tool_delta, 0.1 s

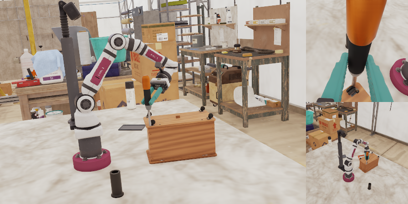R -49 324 1421, -49 48 -73, -83 1 56, 29. Camera 608, -2 22 97, 100 8 0

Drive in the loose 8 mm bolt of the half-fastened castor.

R499500501500500500471
